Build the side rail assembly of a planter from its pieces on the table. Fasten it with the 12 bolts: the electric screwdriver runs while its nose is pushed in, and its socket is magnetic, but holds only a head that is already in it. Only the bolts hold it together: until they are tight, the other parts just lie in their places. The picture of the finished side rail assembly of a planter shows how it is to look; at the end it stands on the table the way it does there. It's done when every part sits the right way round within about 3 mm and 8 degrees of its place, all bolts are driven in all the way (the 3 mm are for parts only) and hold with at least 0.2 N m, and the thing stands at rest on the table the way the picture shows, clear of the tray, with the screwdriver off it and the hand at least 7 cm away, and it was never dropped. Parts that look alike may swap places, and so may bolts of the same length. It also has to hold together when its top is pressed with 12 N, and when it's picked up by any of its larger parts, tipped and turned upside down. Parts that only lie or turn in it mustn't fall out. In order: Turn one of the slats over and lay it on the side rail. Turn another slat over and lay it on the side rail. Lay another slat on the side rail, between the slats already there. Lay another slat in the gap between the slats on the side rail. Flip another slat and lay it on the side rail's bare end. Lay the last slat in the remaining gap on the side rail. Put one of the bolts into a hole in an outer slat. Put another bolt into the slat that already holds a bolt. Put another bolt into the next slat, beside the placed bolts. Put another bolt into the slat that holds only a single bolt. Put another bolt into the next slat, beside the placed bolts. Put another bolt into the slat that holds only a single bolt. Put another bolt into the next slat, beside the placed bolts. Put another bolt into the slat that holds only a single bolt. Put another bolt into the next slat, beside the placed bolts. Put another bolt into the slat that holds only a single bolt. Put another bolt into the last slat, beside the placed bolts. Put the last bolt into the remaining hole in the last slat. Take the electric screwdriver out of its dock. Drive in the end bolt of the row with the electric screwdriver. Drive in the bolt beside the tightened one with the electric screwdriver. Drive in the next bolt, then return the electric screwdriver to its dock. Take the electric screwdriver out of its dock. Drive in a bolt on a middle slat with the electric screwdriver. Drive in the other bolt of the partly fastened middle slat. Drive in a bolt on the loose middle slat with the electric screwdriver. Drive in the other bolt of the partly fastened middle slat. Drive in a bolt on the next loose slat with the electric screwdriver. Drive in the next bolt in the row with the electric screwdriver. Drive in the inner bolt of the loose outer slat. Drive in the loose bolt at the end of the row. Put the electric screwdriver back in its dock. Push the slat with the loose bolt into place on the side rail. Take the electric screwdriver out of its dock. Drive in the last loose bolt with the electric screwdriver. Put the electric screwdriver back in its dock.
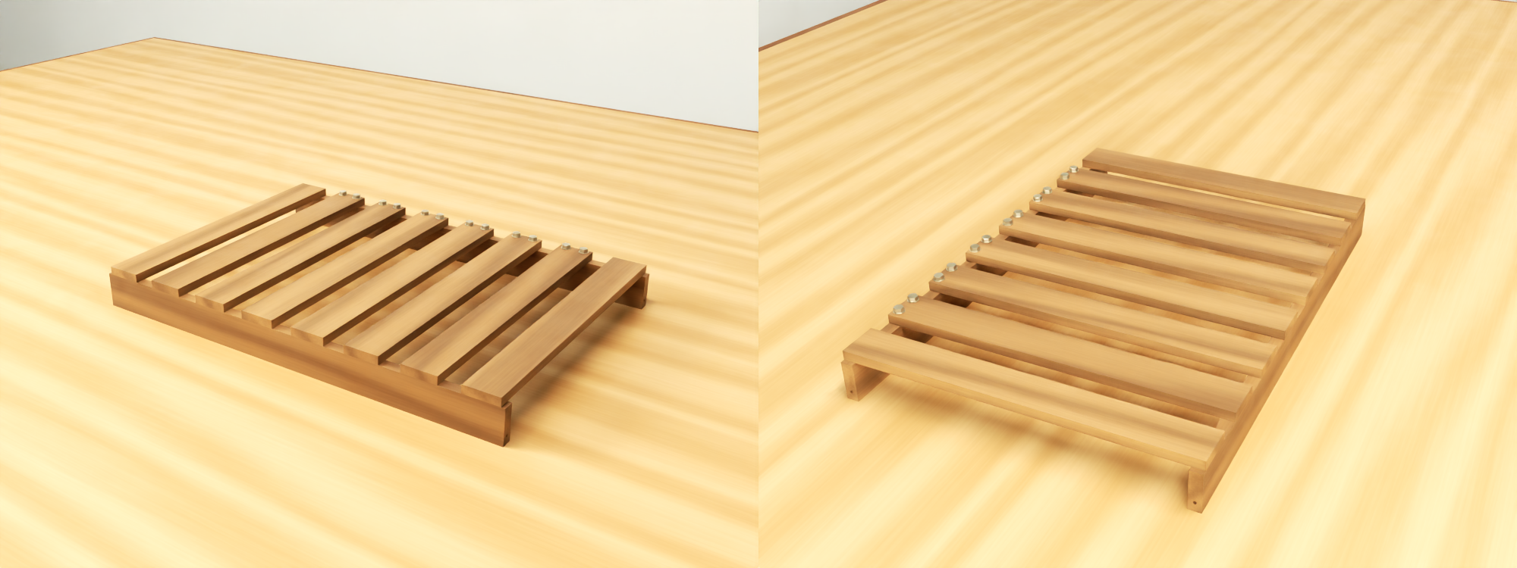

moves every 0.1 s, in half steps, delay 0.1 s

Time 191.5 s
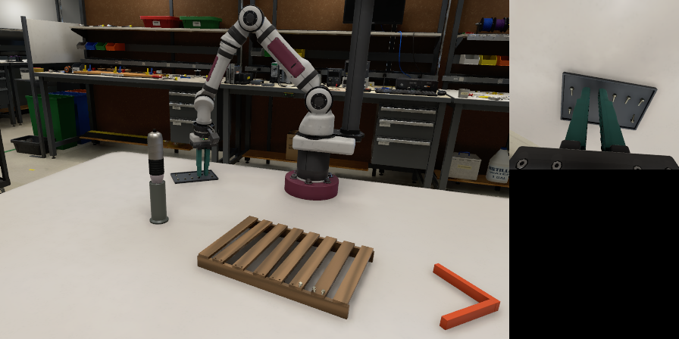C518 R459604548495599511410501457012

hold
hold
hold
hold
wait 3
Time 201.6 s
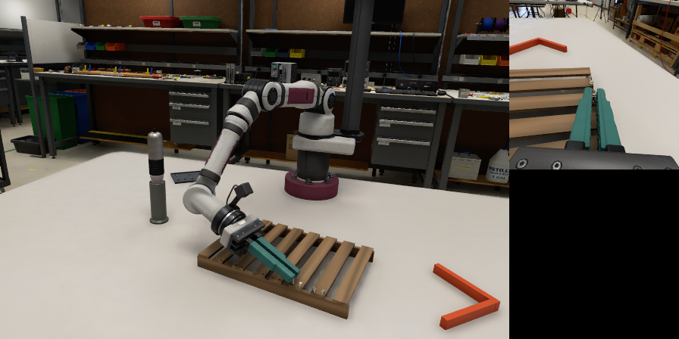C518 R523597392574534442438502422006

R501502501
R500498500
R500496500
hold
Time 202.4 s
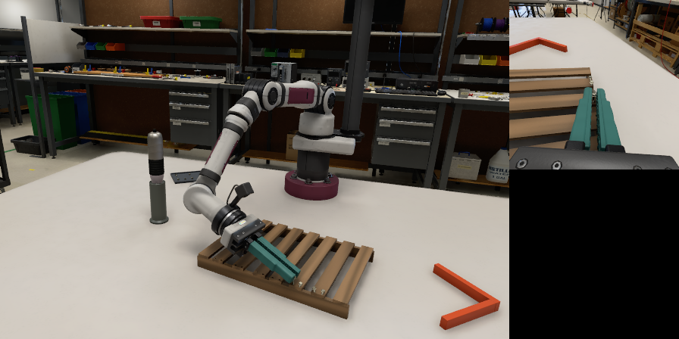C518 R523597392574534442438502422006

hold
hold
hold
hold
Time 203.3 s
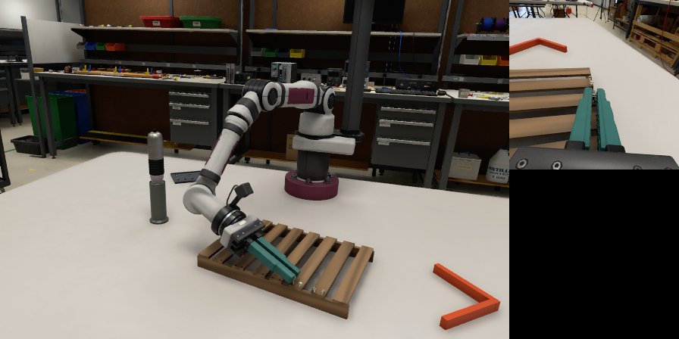C518 R523597392574534442438502422006

R499498501
hold
R499502499
R500506497
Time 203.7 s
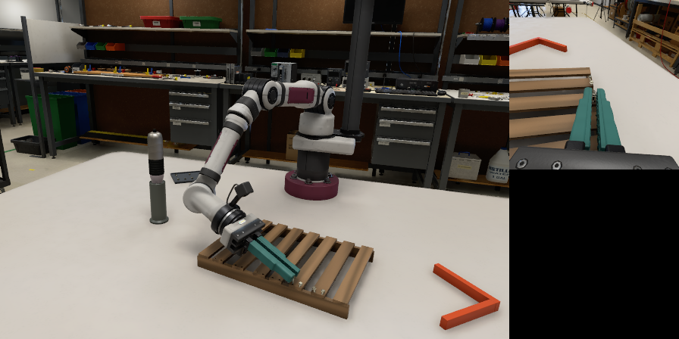C518 R523596392574534442438502422006

R499506499
hold
hold
hold
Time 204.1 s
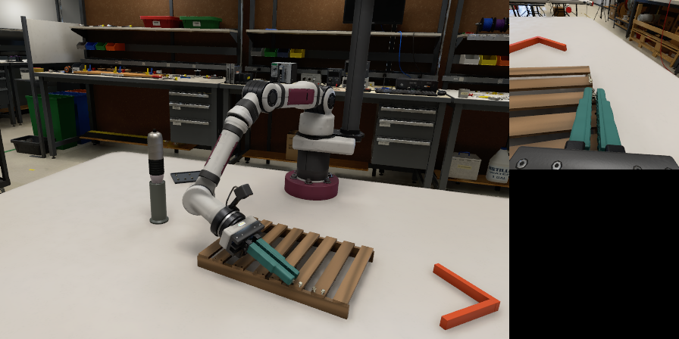C518 R522597392574534442438502422006

hold
hold
hold
hold
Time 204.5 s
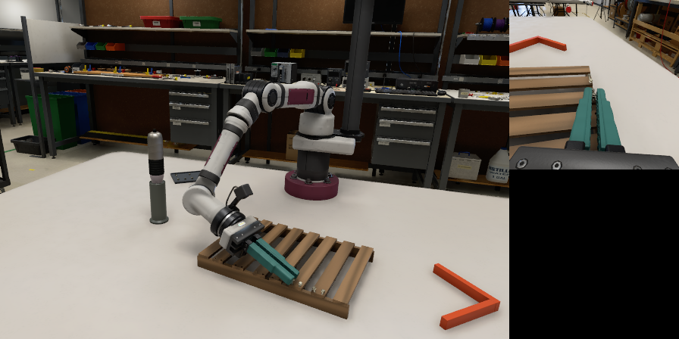C518 R522597392574534442438502422006

hold
hold
hold
R501502499
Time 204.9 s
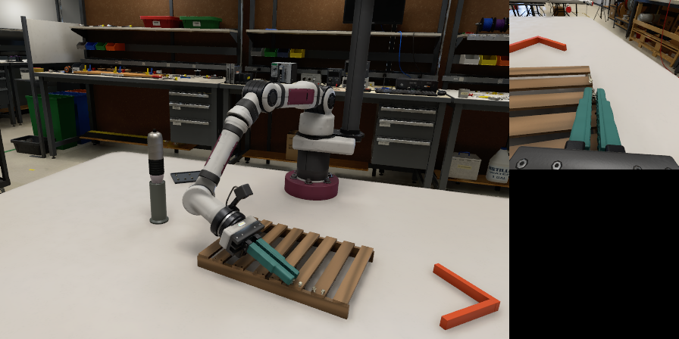C518 R522597392574534442438502422006

hold
hold
hold
hold
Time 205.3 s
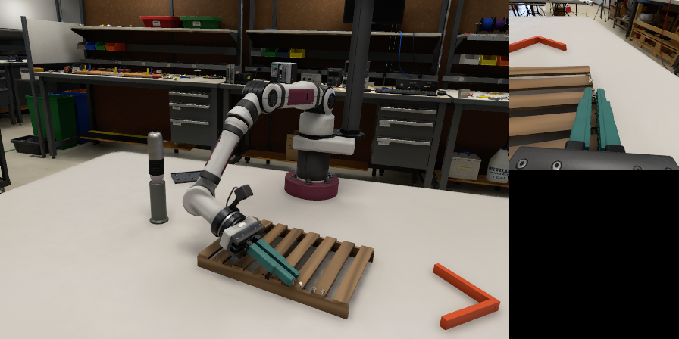C518 R523598392574534442438502422006

hold
hold
hold
hold
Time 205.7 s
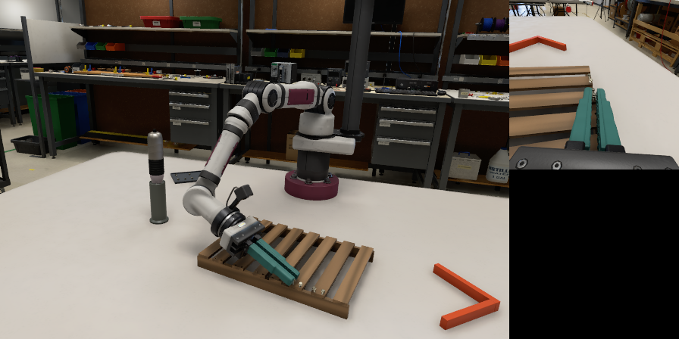C518 R523598392574534442438502422006

hold
hold
hold
R500500500500500500514
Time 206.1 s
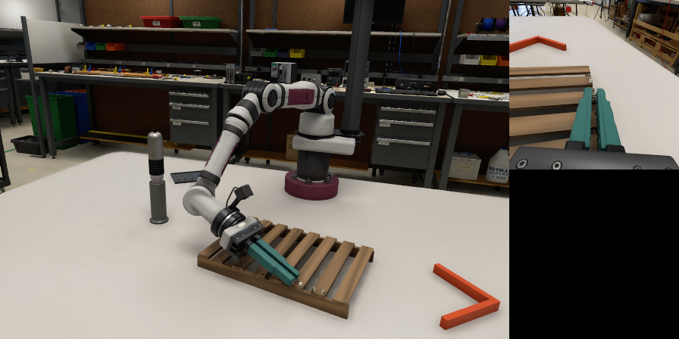C518 R523598392574534442438502422006

R500500500500500500506
hold
hold
R500496500
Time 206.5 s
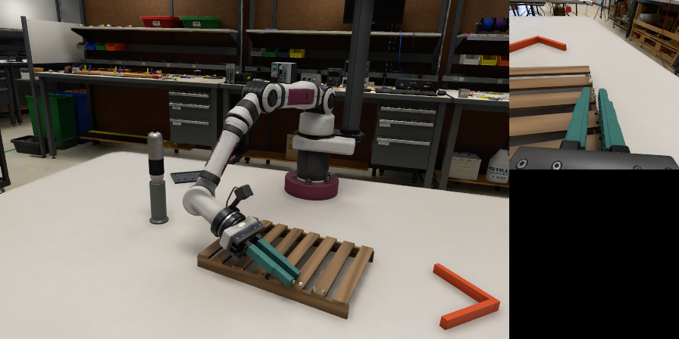C518 R523598392574534442438502422012

R500484500
R496468504500502503500
R480452517499504507500
R462448533499508513500
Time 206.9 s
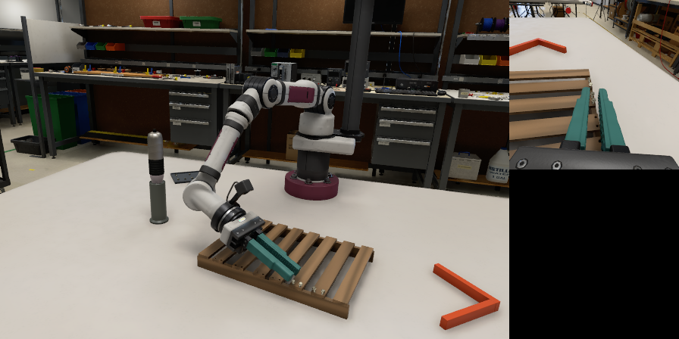C518 R522593392573535441437501423012

R446454550502514518500
R435462565502516524500
R430472575503516525500
R429480579505514524500
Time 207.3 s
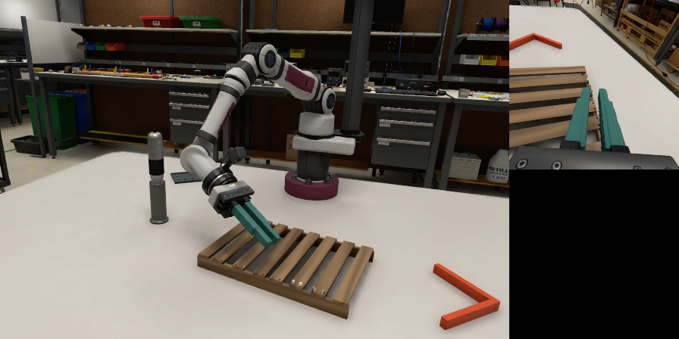C518 R509583404559546433429491431012

R431480583506514525500
R432482584509514525500
R436486586510514524500
R439492586510514524500
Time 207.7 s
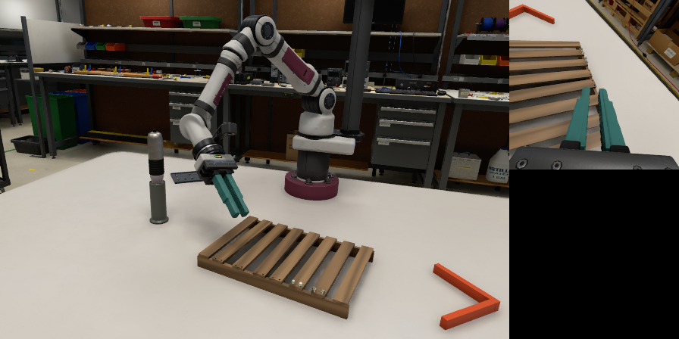C518 R492578425539559429423478440012

R443496587513514524500
R449498590514514522500
R450500591516512521500
R452500593517512520500
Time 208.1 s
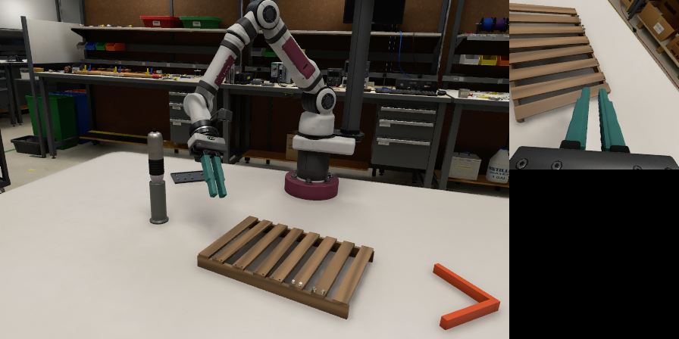C518 R481577445520570432421470446012

R455498595517512520500
R458496598520512519500
R460502598521512518500
R463506598521512515500
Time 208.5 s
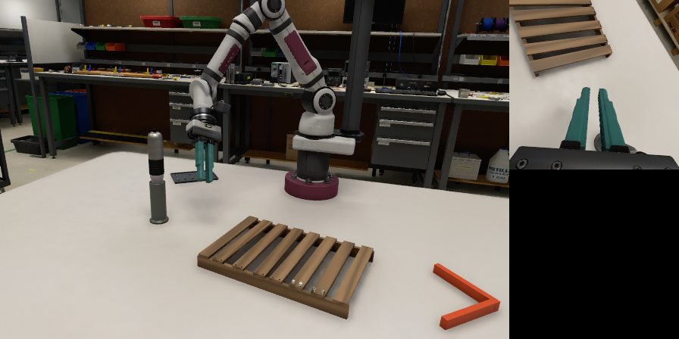C518 R472576463505579439421466449012

R465506600523512514500
R468506600524512512500
R469508601526512511500
R472510604526512508500
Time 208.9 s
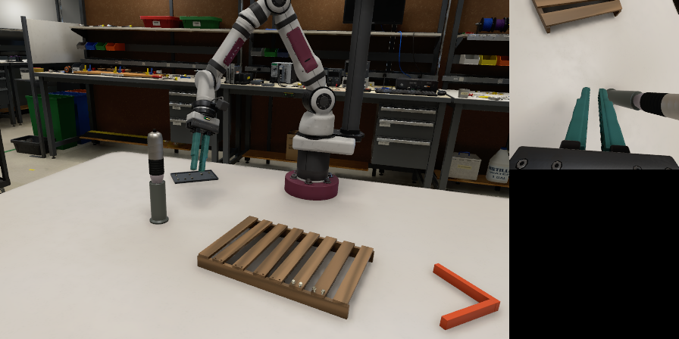C518 R464578488491588454420466451012

R478510601527510507500
R480512601528510505500
R482514605528512502500
R482516605527512501500
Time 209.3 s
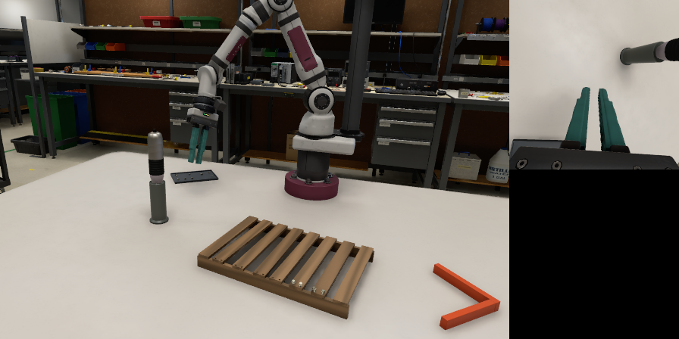C518 R460580510485595472417472452012

R485516605528510500500
R489516606528510497500
R495520606528510494500
R499526605527510493500
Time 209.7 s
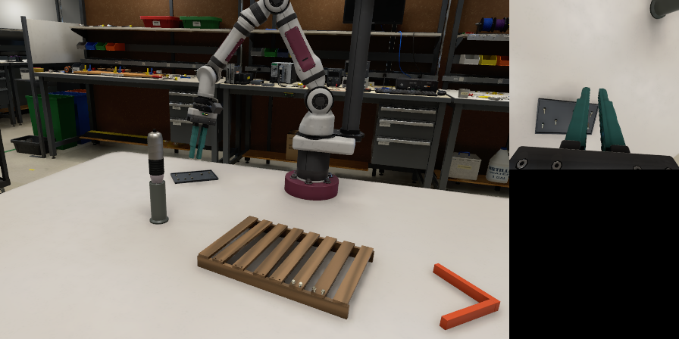C518 R458584533486599491413483454012

R502536599525510491500
R503544589524510490500
R507552576521508490500
R508556558515506493500
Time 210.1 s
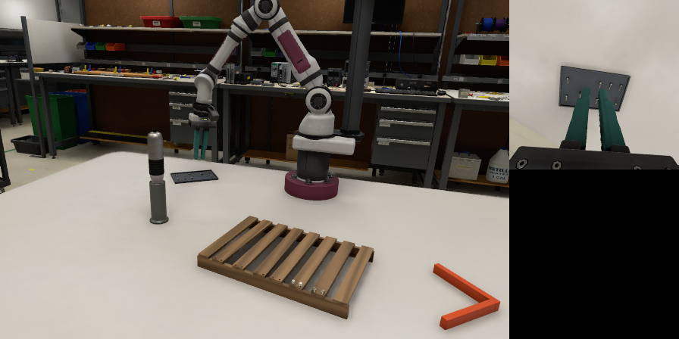C518 R459592550492600505410495458012

R503554534510504496500
R497548517
R497534509
R497520503
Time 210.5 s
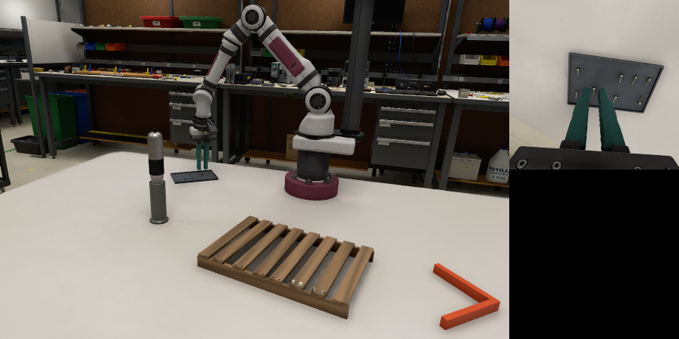C518 R459603557496599510409500460012

hold
R500502500
hold
hold
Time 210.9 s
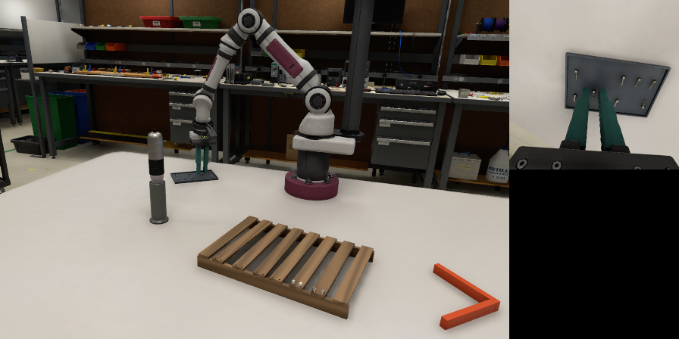C518 R459605557495599511409500459012

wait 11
R500504500
R501508499
R501510499
R501510499
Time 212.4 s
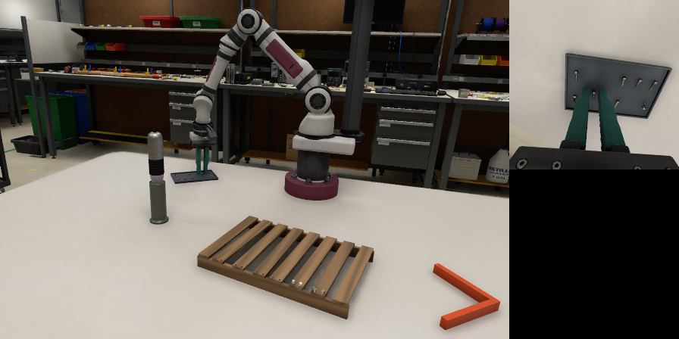C518 R459606557495599511409500460012

R500506500
R501504501
R501502501500500500497
hold
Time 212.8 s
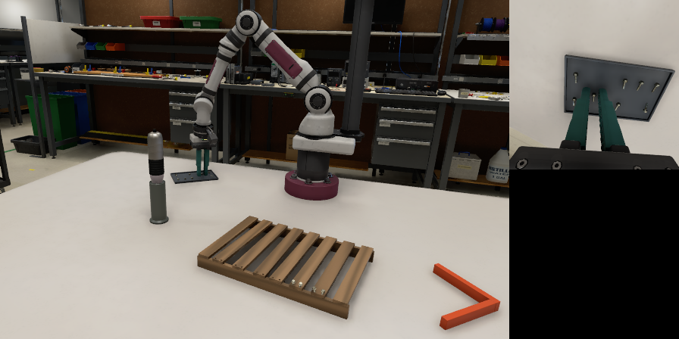C518 R459607557495599511409500459012

R500502500500500500497
R500502500500500500497
hold
hold
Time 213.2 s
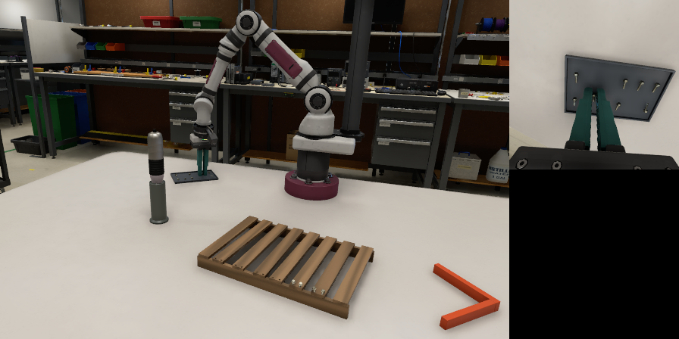C518 R459607557495599511409500459006

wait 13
R499496496
R498486487497500503500
R497476469494498506500
R495472442487496510500
R495476419482494513500
